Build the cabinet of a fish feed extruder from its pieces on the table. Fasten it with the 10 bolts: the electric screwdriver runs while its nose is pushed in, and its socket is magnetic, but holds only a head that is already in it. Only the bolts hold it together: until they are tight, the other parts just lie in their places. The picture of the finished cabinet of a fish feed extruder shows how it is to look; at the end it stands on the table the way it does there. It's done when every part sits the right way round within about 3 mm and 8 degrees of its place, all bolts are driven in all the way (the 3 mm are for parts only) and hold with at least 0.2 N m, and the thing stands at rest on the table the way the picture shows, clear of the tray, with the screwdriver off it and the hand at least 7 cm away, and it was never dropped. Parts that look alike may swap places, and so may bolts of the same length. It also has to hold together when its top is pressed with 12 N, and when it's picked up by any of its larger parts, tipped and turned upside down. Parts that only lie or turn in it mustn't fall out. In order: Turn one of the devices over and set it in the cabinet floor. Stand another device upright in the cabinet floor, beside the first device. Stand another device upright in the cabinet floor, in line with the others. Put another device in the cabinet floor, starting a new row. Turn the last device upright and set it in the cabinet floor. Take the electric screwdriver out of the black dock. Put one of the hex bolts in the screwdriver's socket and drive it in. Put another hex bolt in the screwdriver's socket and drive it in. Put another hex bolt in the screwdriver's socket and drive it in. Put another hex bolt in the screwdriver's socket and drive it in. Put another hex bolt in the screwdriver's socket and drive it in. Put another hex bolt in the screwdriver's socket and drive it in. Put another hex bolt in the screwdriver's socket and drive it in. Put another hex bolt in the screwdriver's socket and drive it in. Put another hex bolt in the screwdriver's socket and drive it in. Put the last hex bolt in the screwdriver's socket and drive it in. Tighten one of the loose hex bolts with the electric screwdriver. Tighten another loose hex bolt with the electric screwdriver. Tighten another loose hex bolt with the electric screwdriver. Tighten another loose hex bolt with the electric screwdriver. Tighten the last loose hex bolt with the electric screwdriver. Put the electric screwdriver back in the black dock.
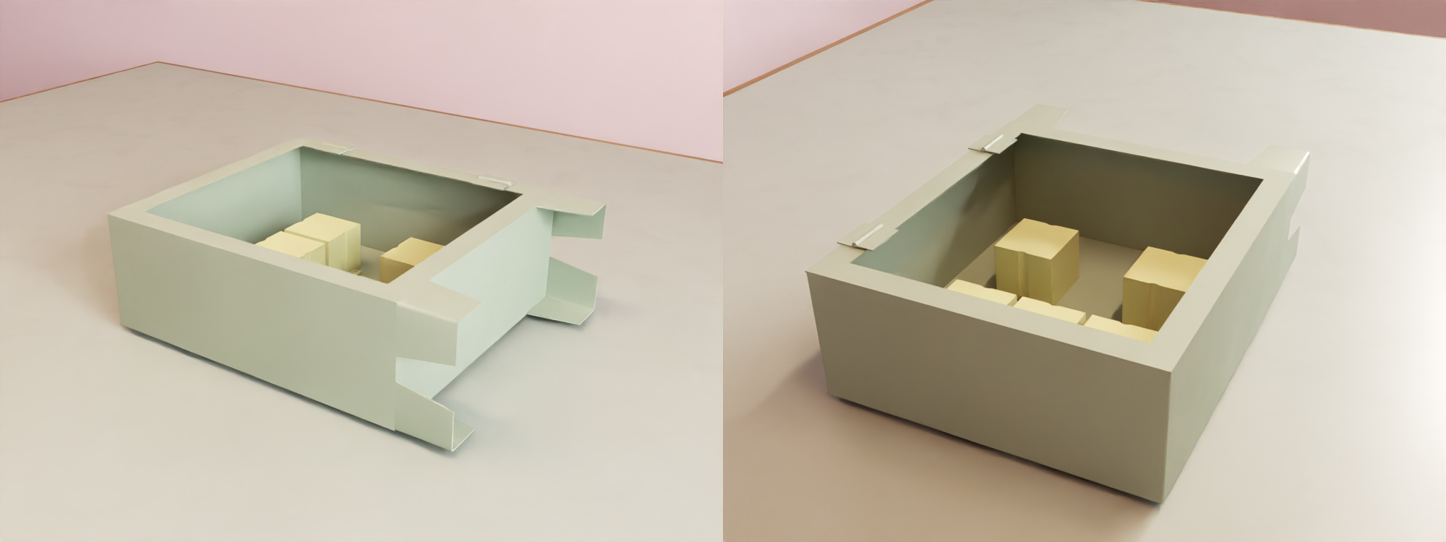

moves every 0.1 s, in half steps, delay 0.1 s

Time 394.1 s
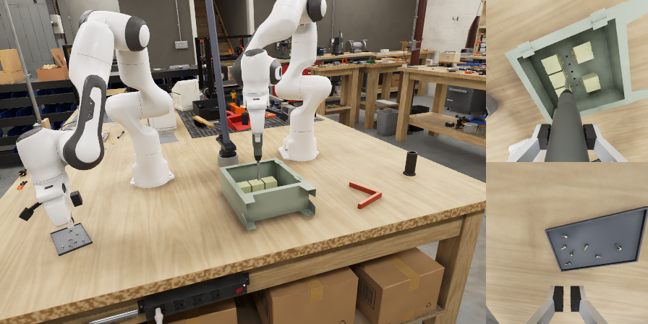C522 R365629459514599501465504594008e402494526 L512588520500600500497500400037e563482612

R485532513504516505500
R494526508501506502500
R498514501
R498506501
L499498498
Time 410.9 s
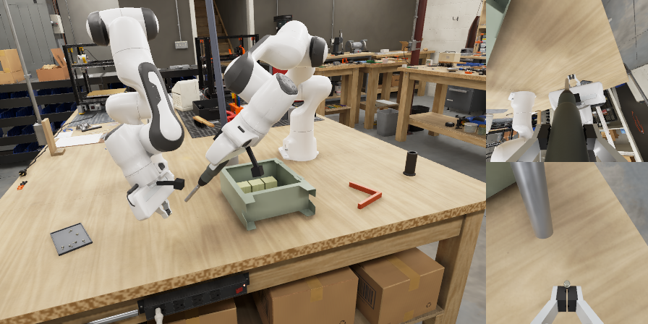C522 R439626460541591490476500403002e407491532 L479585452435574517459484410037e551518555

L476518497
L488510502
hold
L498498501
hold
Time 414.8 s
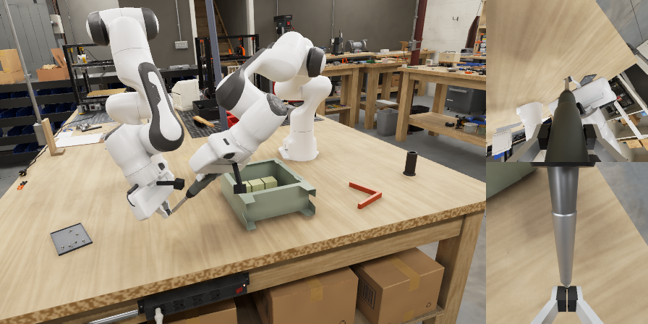C522 R439626460541591490476500403002e407491532 L471594452432572516444464425037e549525551

L496500501
L497498500
L499500498
hold
L501502502
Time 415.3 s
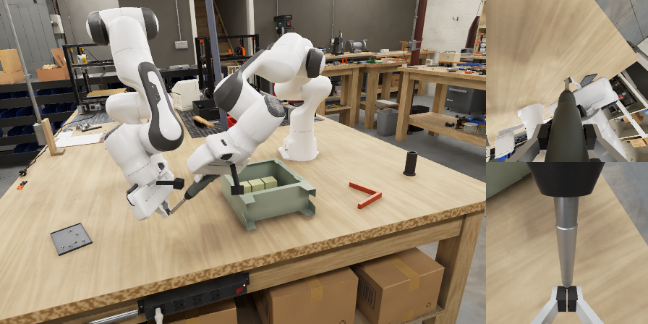C522 R439625460541591490476500403002e407491532 L470595453432572516444463426037e549526551

L500500503
L497498503
L494496500
L495498497
L499502496
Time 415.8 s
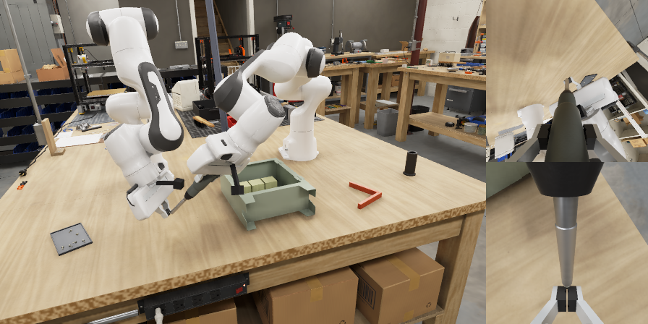C522 R439625460541591490476500403002e407491532 L470595453432572516444463426037e549526551

L502504499
L501504504
L500500506
R502498499 L495496504
L493498501
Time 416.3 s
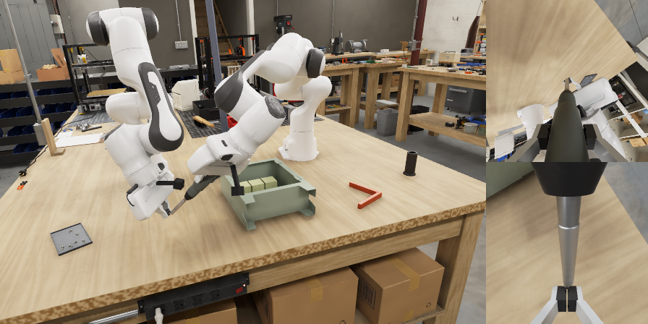C522 R439626460541591490476500403002e407491532 L470595453432571516444463426037e549526551

L493500498501500502500
L496502498510492499500
L498502501517482496500
L497500503520476496500
L496500501522476495500
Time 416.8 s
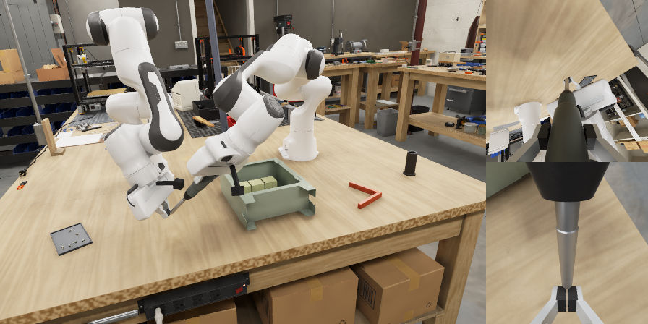C522 R439626460541591490476500403002e407491532 L469595452432572517448469421037e548527551

L497500500522478495500
L497500500519480497500
L500500500510488499500
L497500500503496500500
hold
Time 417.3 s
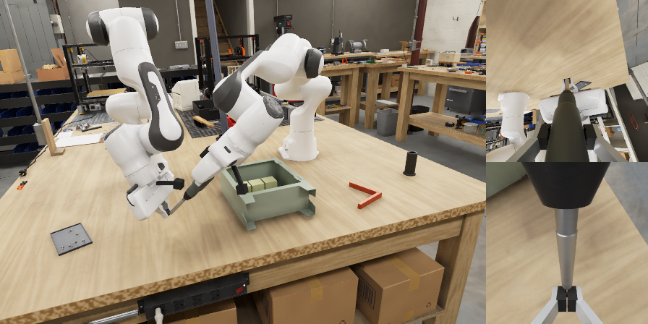C522 R439625460541591490476500403001e407491532 L469595453432571516462485408037e548526551

hold
hold
hold
hold
hold
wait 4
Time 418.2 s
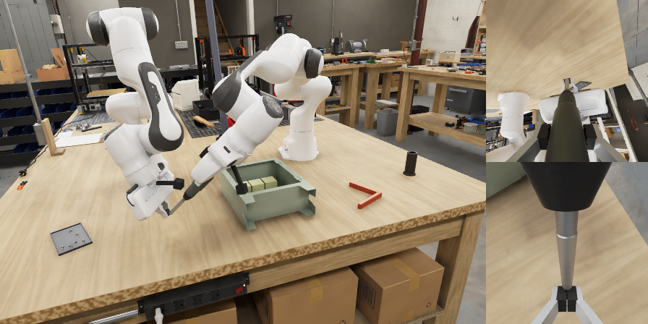C522 R439625460541591490476500403001e407491532 L469595453432572517462486408037e547527551

hold
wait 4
R503502500499500498515
R503502500499500498507
hold
hold
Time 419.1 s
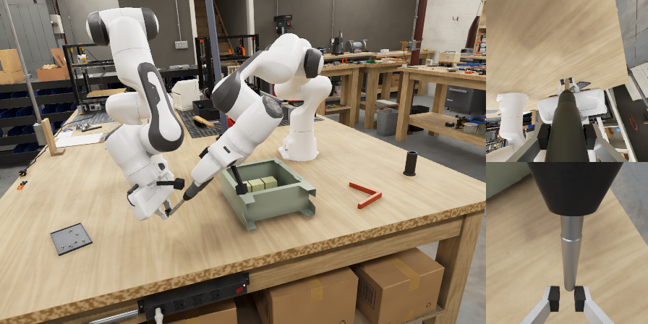C522 R439626460541590490476500403011e407491532 L469596453432572516463485408037e547527551

L502496499
L506492498
L512484498
L521472503499500498500
L527462514499500496500
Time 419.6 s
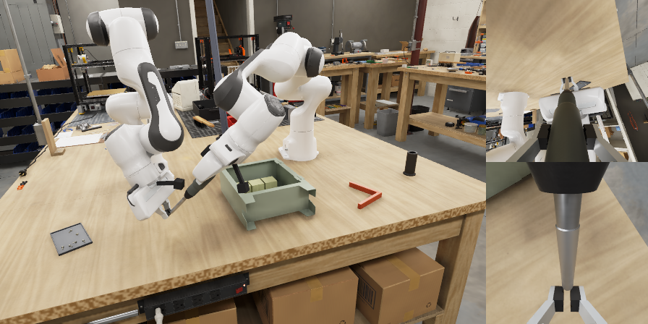C522 R439626460542590490476500403007e407491532 L470594453432572516463485408037e548526552

L531454534498500488500e505436540
R497500500501498502500 L534452555497500484500
R493500495498496504500 L532448575496502483500
R485500489496492508500 L537450581496502480500
R470498481496486514500 L536450585496502477500
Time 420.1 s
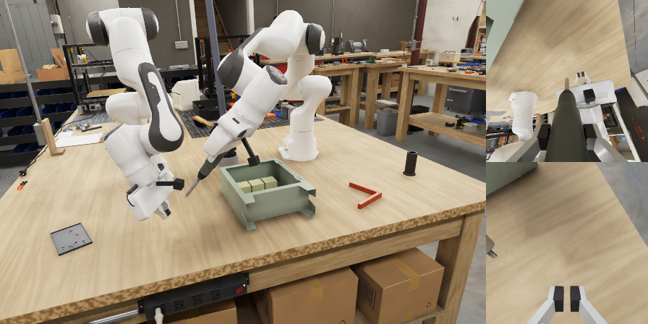C522 R438626459540591490478499402007e407491532 L479582466441579513461486409037e551508563

R453498469496478520500 L536450585496500474500
R435500458495470528500 L536454585495500475500
R419504454493462532500 L533462588495502475500
R407504458495458531500 L533468588496502474500
R398502466495456528500 L533472588496502474500
